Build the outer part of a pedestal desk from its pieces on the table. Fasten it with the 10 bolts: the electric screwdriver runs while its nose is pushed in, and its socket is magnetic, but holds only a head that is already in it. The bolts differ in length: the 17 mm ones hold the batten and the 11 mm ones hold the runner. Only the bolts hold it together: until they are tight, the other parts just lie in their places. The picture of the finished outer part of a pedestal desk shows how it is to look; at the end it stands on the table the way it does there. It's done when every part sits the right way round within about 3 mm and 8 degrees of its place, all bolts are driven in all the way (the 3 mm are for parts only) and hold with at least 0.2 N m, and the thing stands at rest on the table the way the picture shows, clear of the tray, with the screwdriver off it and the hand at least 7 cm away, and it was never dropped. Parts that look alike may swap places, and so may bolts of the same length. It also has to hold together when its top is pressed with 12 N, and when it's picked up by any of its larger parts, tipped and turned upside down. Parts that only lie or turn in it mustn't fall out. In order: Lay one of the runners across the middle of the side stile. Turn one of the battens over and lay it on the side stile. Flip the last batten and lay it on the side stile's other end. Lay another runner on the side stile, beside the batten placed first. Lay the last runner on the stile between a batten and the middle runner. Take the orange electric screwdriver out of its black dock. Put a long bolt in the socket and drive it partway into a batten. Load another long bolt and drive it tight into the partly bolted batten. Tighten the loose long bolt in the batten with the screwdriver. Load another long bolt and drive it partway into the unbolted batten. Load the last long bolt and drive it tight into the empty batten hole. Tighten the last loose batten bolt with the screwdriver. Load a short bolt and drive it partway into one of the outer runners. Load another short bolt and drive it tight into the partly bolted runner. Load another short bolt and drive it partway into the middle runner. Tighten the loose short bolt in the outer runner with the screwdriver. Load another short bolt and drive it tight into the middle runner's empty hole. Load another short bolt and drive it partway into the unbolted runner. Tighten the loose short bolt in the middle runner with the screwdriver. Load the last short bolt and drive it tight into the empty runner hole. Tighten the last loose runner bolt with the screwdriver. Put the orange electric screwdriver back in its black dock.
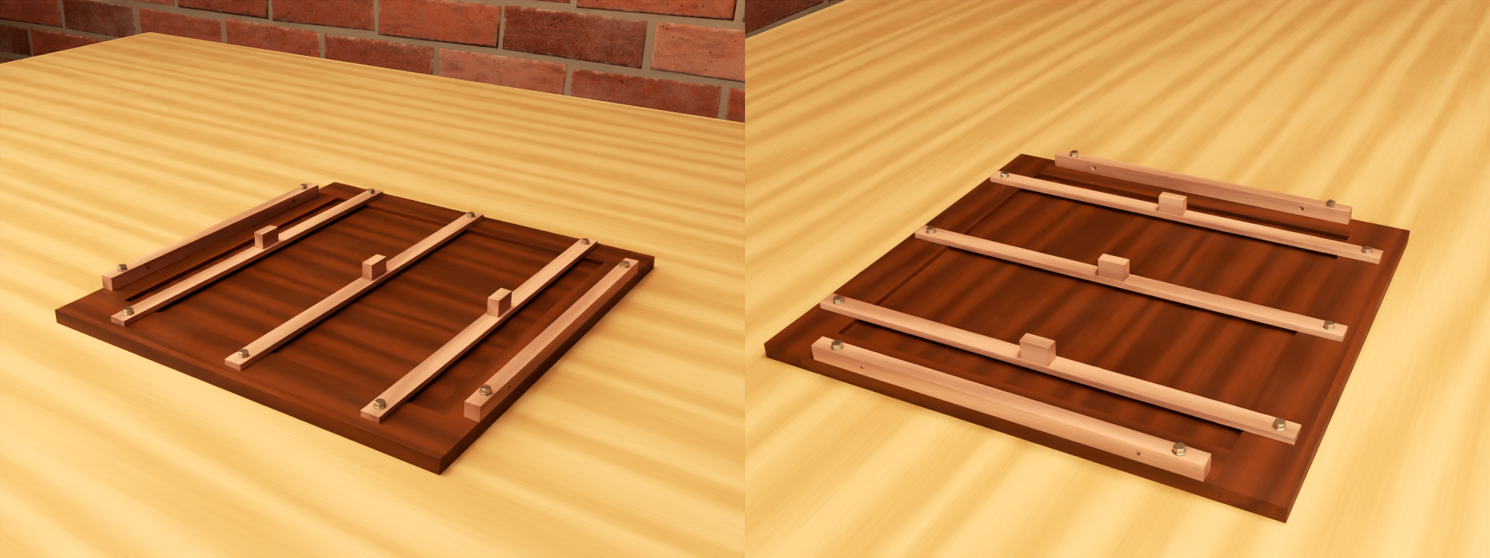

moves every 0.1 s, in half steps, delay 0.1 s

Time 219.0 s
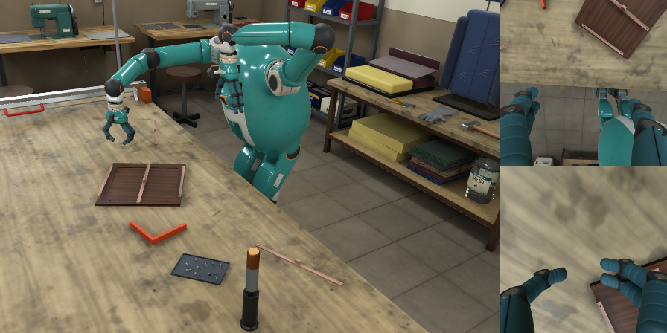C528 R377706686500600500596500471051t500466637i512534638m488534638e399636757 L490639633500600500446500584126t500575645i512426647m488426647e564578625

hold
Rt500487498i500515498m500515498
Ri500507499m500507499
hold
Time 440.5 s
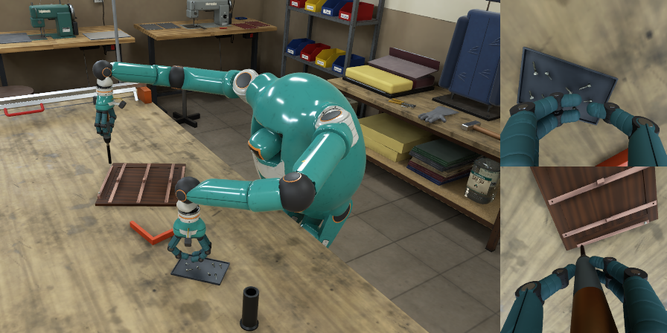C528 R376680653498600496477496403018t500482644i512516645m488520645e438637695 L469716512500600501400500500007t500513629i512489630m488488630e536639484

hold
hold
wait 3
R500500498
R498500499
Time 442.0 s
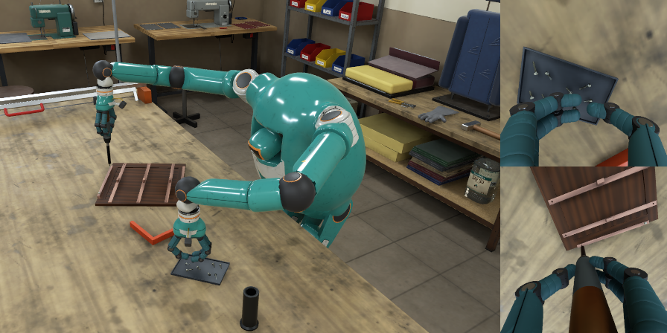C528 R376680653498600496478495403018t500482644i512516645m488519645e438637695 L469716512500600501400500500007t500513629i512489630m488488630e536639484

hold
R501500498
hold
R502498500
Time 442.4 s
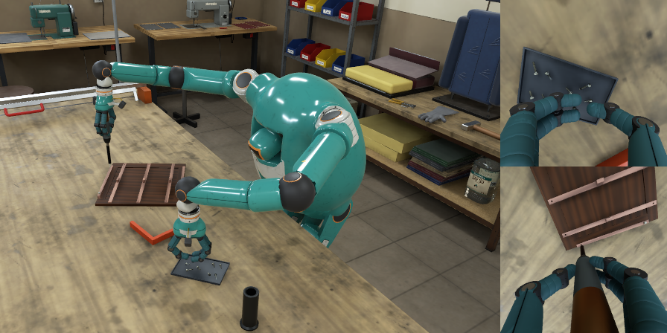C528 R376680653498600496478496403018t500482644i512516645m488520645e438637695 L469716512500600501400500500007t500513629i512489630m488488630e536639484

R500498502i500481492
hold
hold
hold
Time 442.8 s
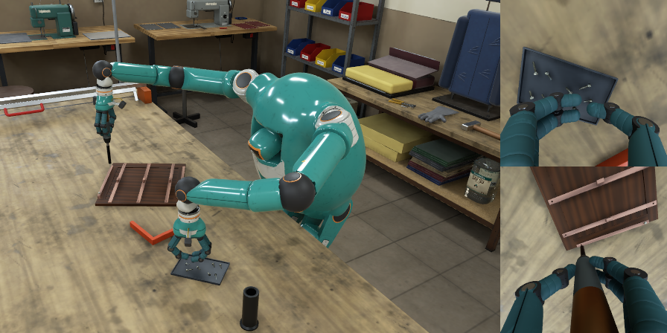C528 R376680653498600496478496403018t500482644i512516645m488519645e438637695 L469716512500600501400500500007t500513629i512489630m488488630e536639484

hold
Re498520492
hold
R504498501
R505494503
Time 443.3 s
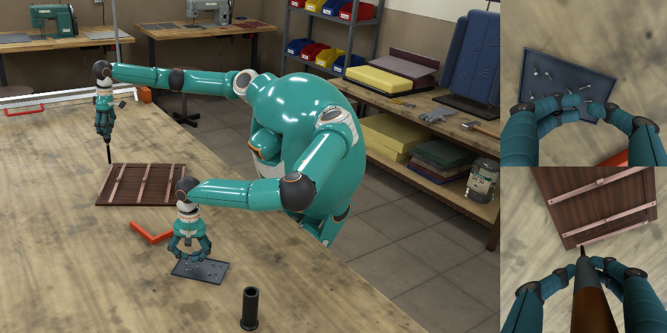C528 R376680653498600496478495403018t500482644i512516645m488520645e438640694 L469716512500600501400500499007t500513629i512489630m488488630e536639484

hold
hold
hold
hold
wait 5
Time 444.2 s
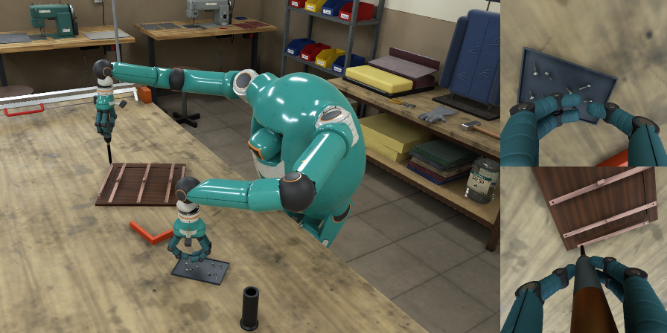C528 R376680653498600496478496403018t500482644i512516645m488519645e438640694 L469716512500600501400500500007t500513629i512489630m488488630e536639484

hold
hold
hold
hold
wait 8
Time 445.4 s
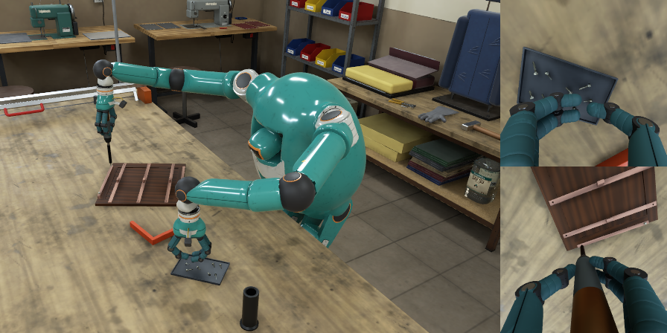C528 R376680653498600496478496403018t500482644i512516645m488519645e438640694 L469716512500600501400500500007t500513629i512489630m488488630e536639484

hold
R500500500
R500502500
R500504500
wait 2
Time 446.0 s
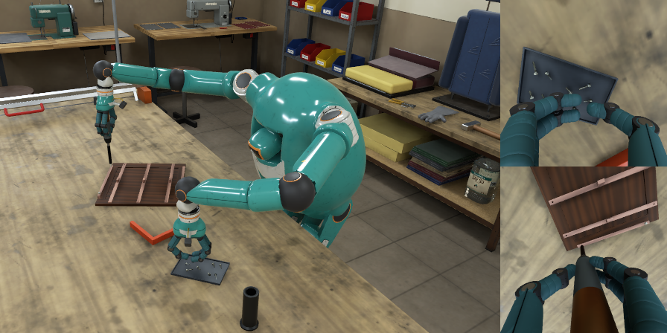C528 R376680653498600496478496403018t500482644i512516645m488519645e439640694 L469716512500600501400500500007t500513629i512489630m488488630e536639484

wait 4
R500502500
R500508502
R502510501
R504508499
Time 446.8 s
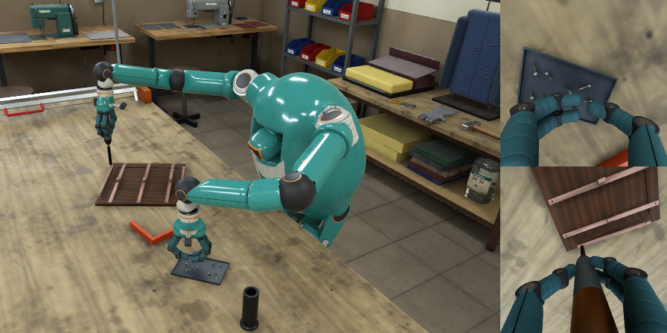C528 R376682653498600496478496403018t500482644i512516645m488519645e439641695 L469716512500600501400500500007t500513629i512489630m488488630e536639484

hold
hold
R500500500
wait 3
R500500498
R497500497
R497500495
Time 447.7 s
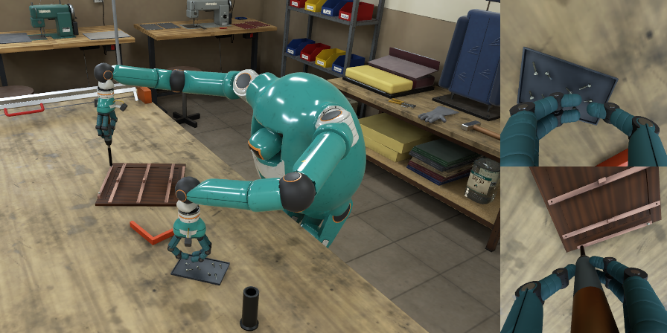C528 R376683653498600496478496403018t500482644i512516645m488520645e439641695 L469716512500600501400500500007t500513629i512489630m488488630e536639484

R501500498
R504498501
R503498503
R499500504
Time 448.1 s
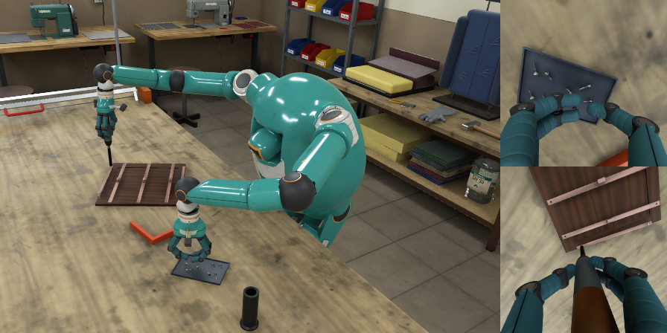C528 R377683653498600496478496403018t500482644i512516645m488520645e439641695 L469716512500600501400500500007t500513629i512489630m488488630e536639484

R497500503
R496500501
R497500497
R501500496
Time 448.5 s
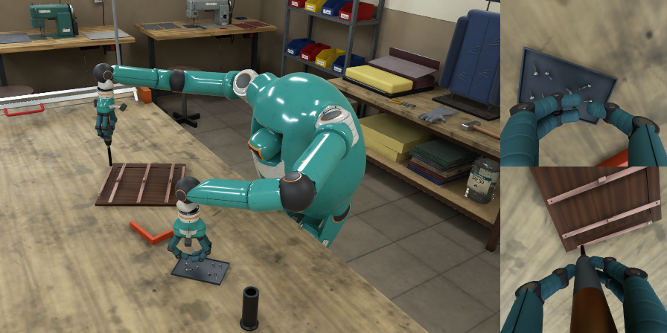C528 R376683653498600496477496403018t500482644i512516645m488520645e439641694 L469716512500600501400500500007t500513629i512489630m488488630e536639484

R503500497
R504500501
hold
R498500500
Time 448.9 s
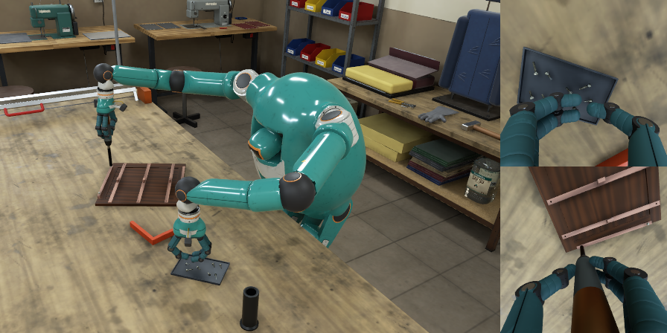C528 R377683653498600496478496403018t500482644i512516645m488520645e439641695 L469716512500600501400500500007t500513629i512489630m488488630e536639484

R498500500
hold
hold
hold
Re499516494
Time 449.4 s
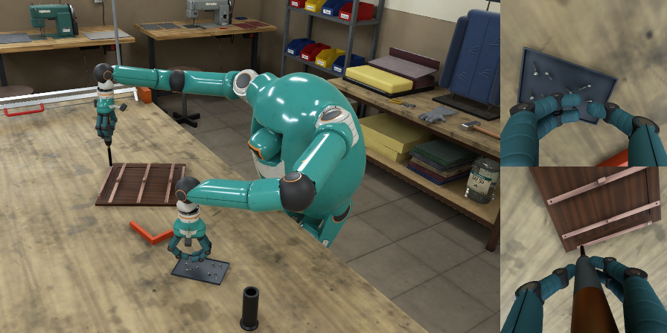C528 R376683653498600496478496403018t500482644i512516645m488520645e439641695 L469716512500600501400500500007t500513629i512489630m488488630e536639484

hold
hold
hold
R500504500
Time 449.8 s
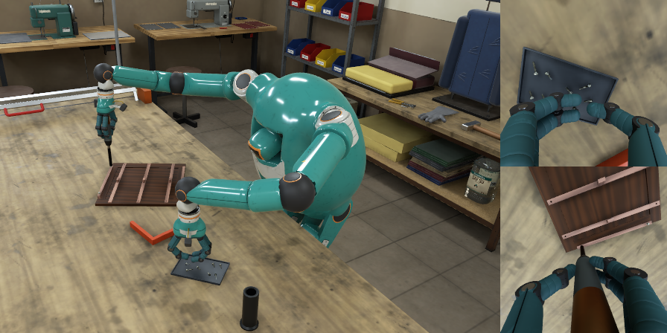C528 R376683653498600496478496403018t500482644i512516645m488520645e439643694 L469716512500600501400500499007t500513629i512489630m488488630e536639484

R500510500
R500514500
R500518500
R500520500
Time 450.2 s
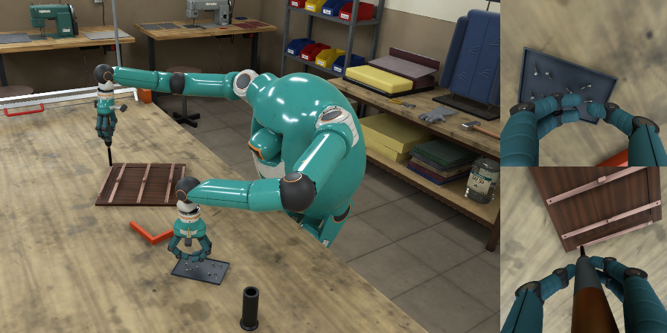C528 R376684653498600496478495403018t500482643i512516645m488520645e439644694 L470716512500600501400500500007t500513629i512489630m488488630e536639484

R500520500
R500524500
R498526500
Ri500481491m500477491
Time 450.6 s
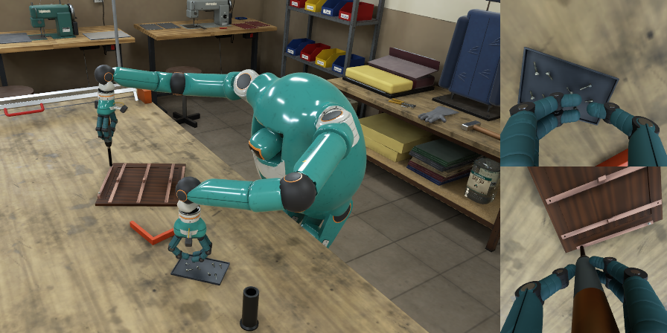C528 R376684653497600496478495403018t500482643i512516645m488520645e439644694 L470716512500600501400500500007t500513629i512489630m488488630e536639484

hold
hold
hold
hold
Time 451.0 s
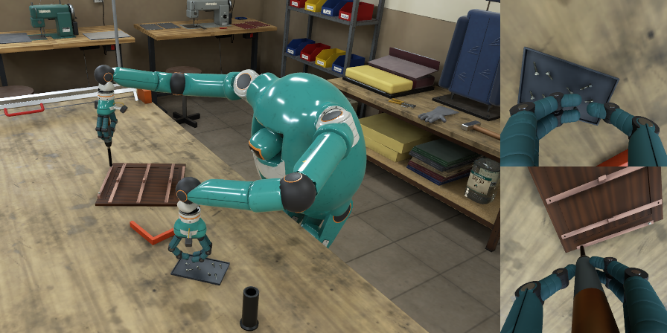C528 R376684653497600496478495403018t500482643i512516644m488520645e439644694 L470716512500600501400500500007t500513629i512489630m488488630e536640484

R500526500
R500528500
hold
hold
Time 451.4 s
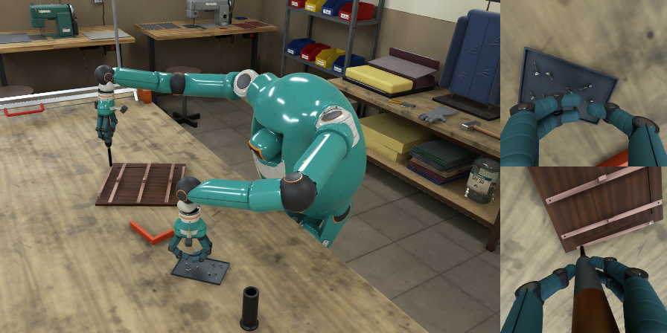C528 R376684653497600496478495403018t500482643i512516644m488520645e439644694 L470716512500600501400500500007t500513629i512489630m488488630e536640484

hold
R498528500
hold
hold
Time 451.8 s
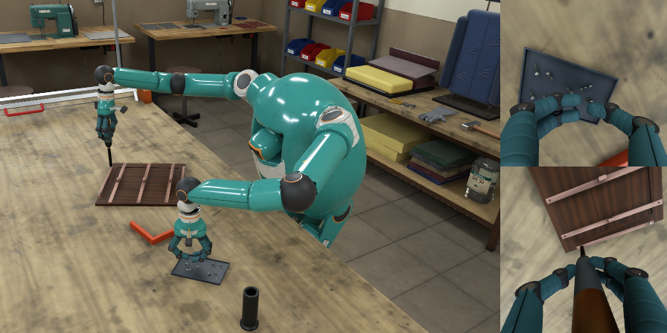C528 R376685653497600496478495403018t500482643i512516644m488520645e439644694 L470716512500600501400500500007t500513629i512489630m488488630e536640484

hold
R500528500
hold
hold
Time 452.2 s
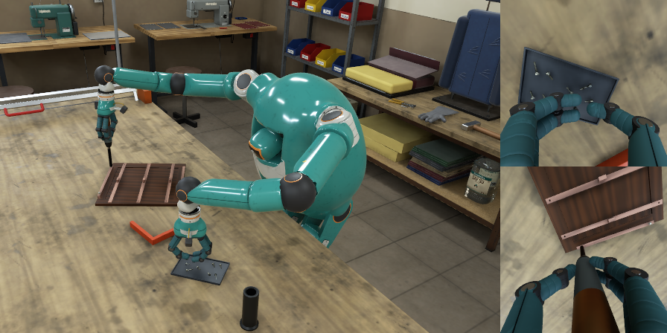C528 R376685653497600496478495403018t500482643i512516644m488520645e439644694 L470716512500600501400500500007t500513629i512489630m488488630e536640484

hold
R498528500
hold
hold
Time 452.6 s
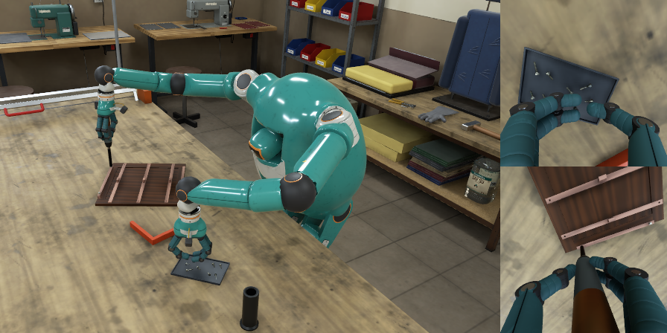C528 R376685653497600496478495403018t500482643i512516644m488520645e439644694 L470716512500600501400500500007t500513629i512489630m488488630e536640484

R500528500
hold
hold
R498528500
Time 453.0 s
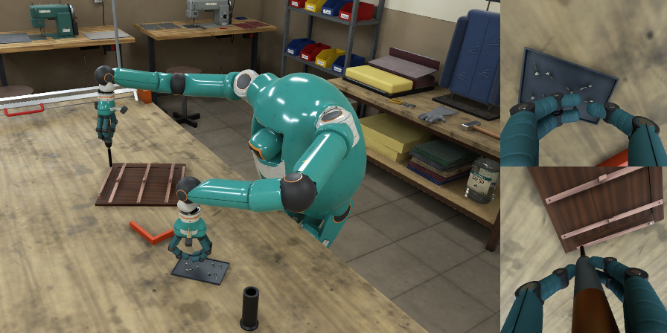C528 R376685653497600496478495403018t500482643i512516644m488520645e439644694 L470716512500600501400500500007t500513629i512489630m488488630e536639484

hold
hold
R500530500
hold
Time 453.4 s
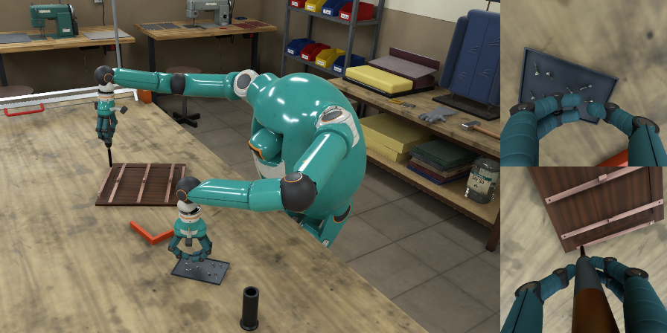C528 R376685653497600496478495403018t500482643i512516644m488520645e439644694 L470716512500600501400500500007t500513629i512489630m488488630e536639484

hold
hold
hold
L496502499
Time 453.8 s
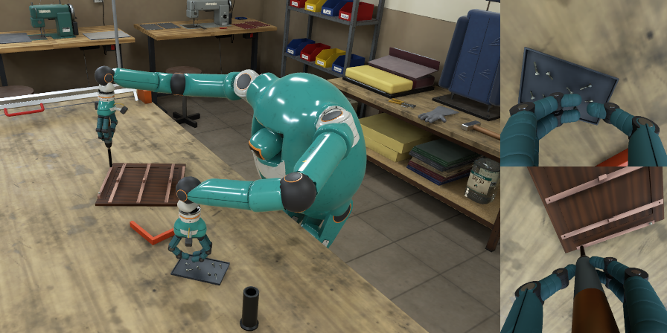C528 R376685653497600496478495403018t500482643i512516644m488520645e439645694 L470716512500600501400500499007t500513629i512489630m488488630e536639484

L495508497
L497512497
L497512495
L495510495
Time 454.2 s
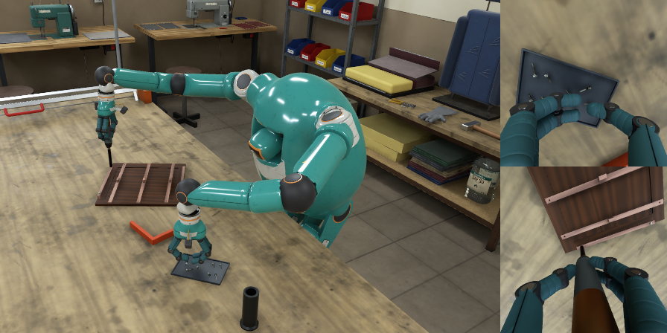C528 R376685653497600496478495403018t500482643i512516644m488520645e439645694 L470718512500600501400500500007t500513629i512489630m488488630e536640484

R498530500 L495508495498500500500
L494508493
L496510493
L497512495
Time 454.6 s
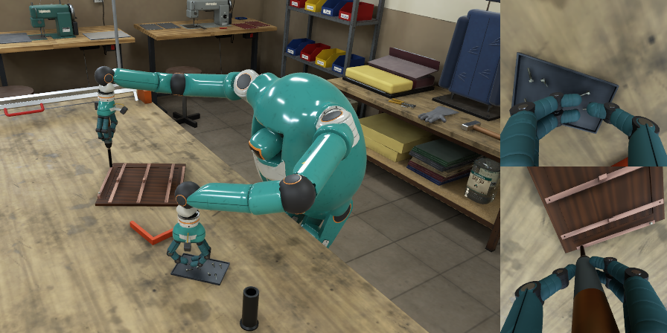C528 R376685653497600496477495403018t500482643i512516644m488520645e439645694 L469719510500600500400500500007t500513629i512489630m488488630e536641484

L496510499
L494510501
L496510501
L496508501
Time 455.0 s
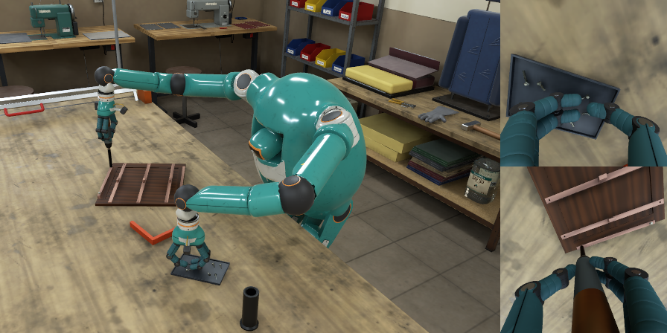C528 R376686653497600496477495403018t500482643i512516644m488520645e439645694 L469721510500600500400500500007t500513629i512489630m488488630e536642484

R500530500 L496506501
L498506500
L498508500
L498508500
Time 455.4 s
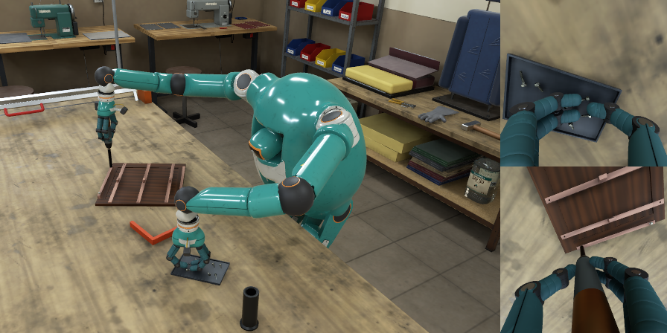C528 R376686653497600496478495403018t500482643i512516644m488520645e439645694 L469723510500600500400500500007t500513629i512489630m488488630e535643484

L498508500
Ri500481492 L498508500
L498508500
L498502500
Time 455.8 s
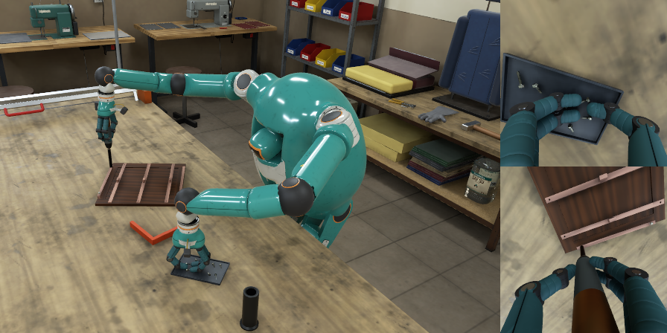C528 R376686653497600496478495403018t500482643i512516644m488520645e439645694 L469724510500600500400500500007t500513629i512489630m488488630e535643485

Lt500500501i500499501m500500501
hold
hold
hold
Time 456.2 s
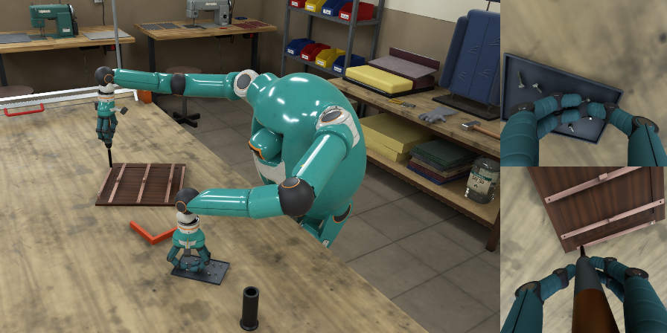C528 R376686653497600496477495403018t500482643i512516644m488520645e439645694 L469723510500600500400500500007t500512630i512489630m488488631e535643485

hold
hold
R500530500
Lt500495500i500505500m500505500
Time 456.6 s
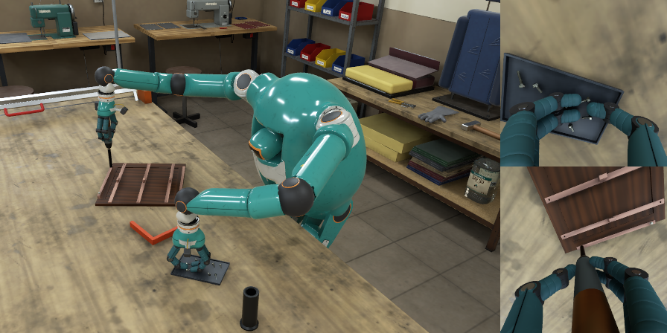C528 R376686653497600496477495403018t500482643i512516644m488520645e439645694 L469723510500600500400500500007t500512630i512489631m488488631e535643485

hold
Lt500495500i500505500m500505500
L496504499t500496500i500504500m500504500
Lt500499499i500501499m500501499
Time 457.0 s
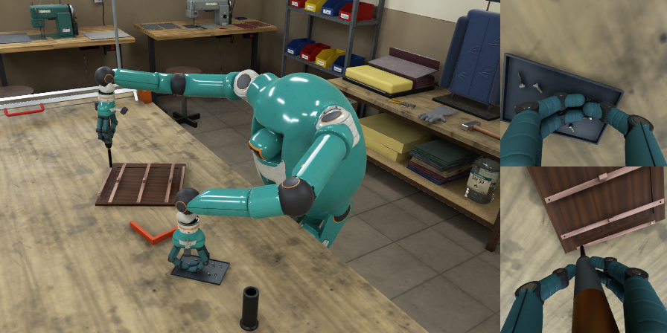C528 R376686653497600496477495403018t500482643i512516644m488520645e439645694 L469723510500600500400500500000t500507629i512494630m488493630e535643485

Lt500498498i500503499m500503499
L498502500t500496497i500504498m500504498
L496496501
L496490501t500498500i500501500m500501500
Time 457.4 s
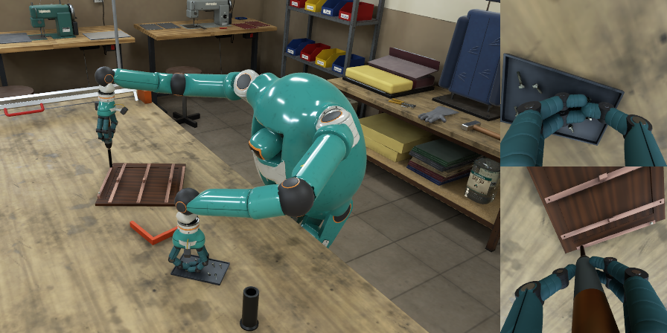C528 R376686653497600496477495403018t500482643i512516644m488520645e439645694 L469723510500600500400500500000t500505628i512496630m488496629e535643485

L496484501i500501500
L496482499t500498499i500502499m500501500
L496478499i500502499
L498480499
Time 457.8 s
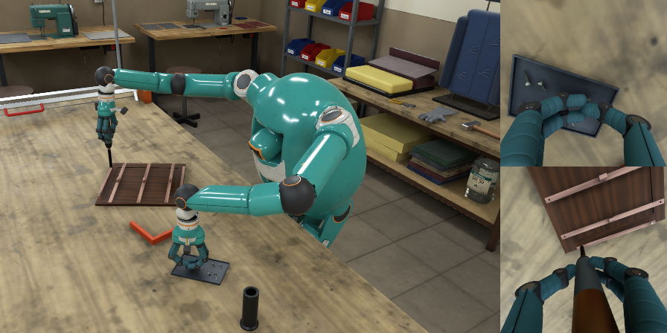C528 R376686653497600496478495403018t500482643i512516644m488520645e439645694 L469720510500600500400500500000t500505629i512496630m488496630e536642484

hold
Lm500502499
L496502501t500497498i500503499
Lm500503499
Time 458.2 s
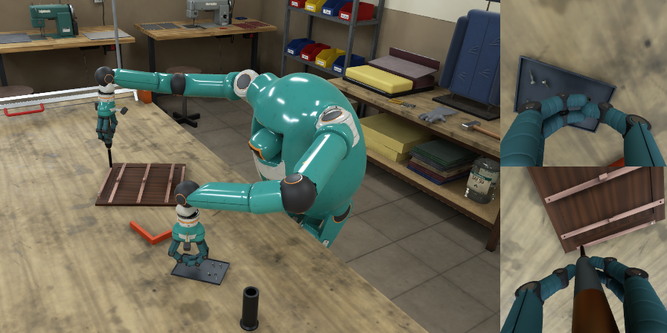C528 R376686653497600496477495403018t500482643i512516644m488520645e439645694 L469718509500600500400500500000t500505629i512496630m488496630e536640484

Lt500496497i500504498m500503498
hold
Lt500496498
hold
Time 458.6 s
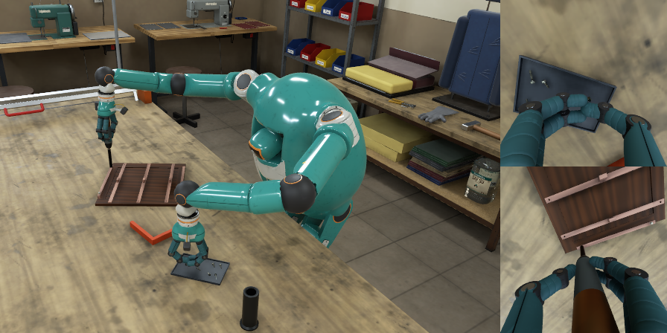C528 R376686653497600496478495403018t500482643i512516644m488520645e439645694 L469718509500600500400500500000t500505629i512496630m488497629e536640484

hold
Li500503498m500502499
Lt500497498
hold
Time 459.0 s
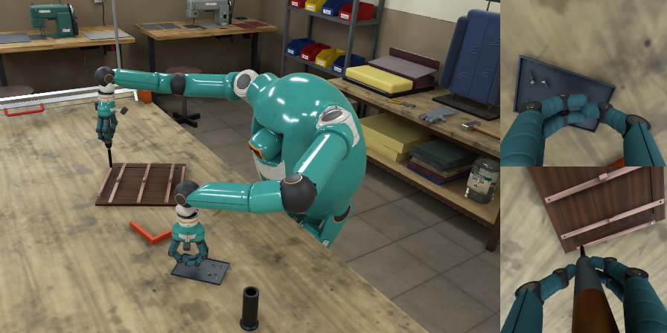C528 R376686653497600496477495403018t500482643i512516644m488520645e439645694 L469718509500600500400500500000t500505629i512496630m488497630e536640484

hold
hold
hold
hold
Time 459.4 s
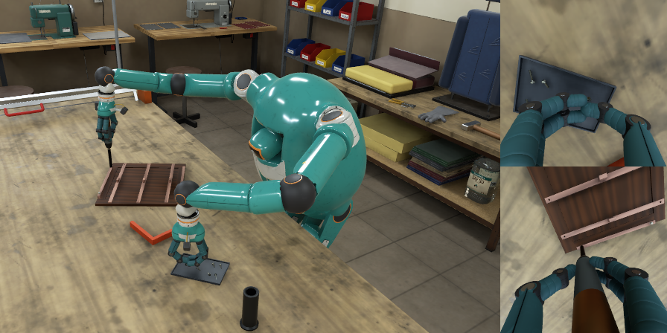C528 R376686653497600496477495403018t500482643i512516644m488520645e439645694 L469718509500600500400500500000t500505629i512496630m488497630e536640484

hold
hold
hold
hold
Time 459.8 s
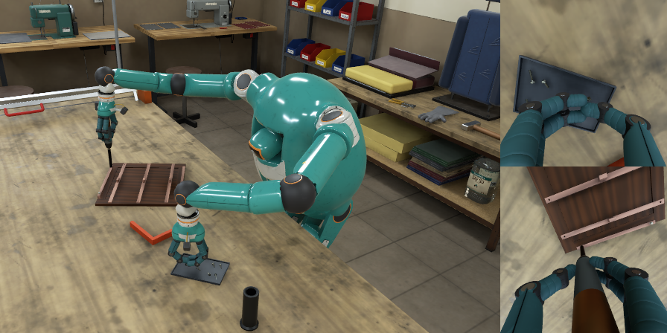C528 R376686653497600496477495403018t500482643i512516644m488520645e439645694 L469718509500600500400500500000t500505629i512496630m488497630e536640484

hold
hold
hold
hold
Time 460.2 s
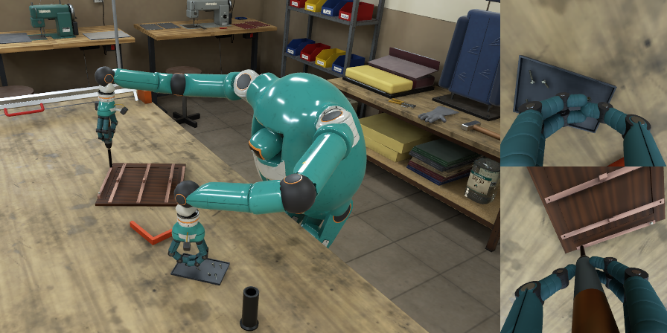C528 R376686653497600496477495403018t500482643i512516644m488520645e439645694 L469718509500600500400500500000t500505629i512496630m488497630e536640484

hold
hold
hold
hold
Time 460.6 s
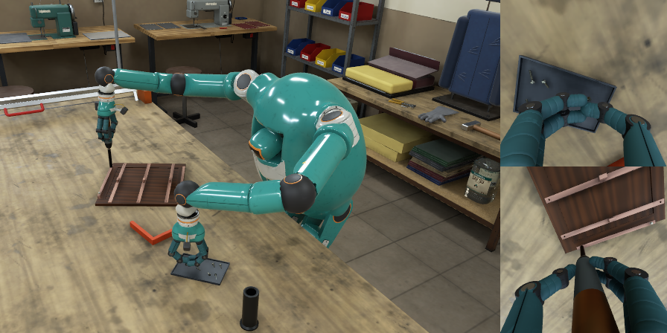C528 R376686653497600496477495403018t500482643i512516644m488520645e439645694 L469718509500600500400500500000t500505629i512496630m488497630e536640484

hold
hold
hold
hold
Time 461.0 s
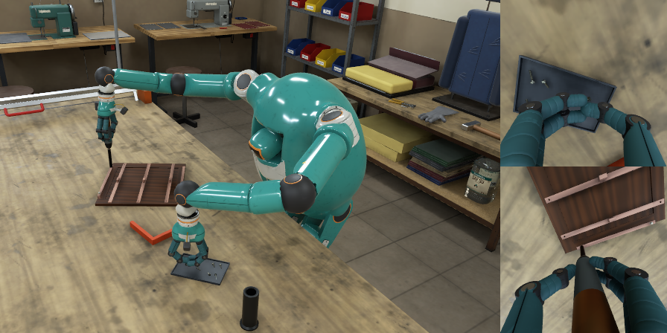C528 R376686653497600496478495403018t500482643i512516644m488520645e439645694 L469718509500600500400500500000t500505629i512496630m488497630e536640484

hold
hold
hold
hold
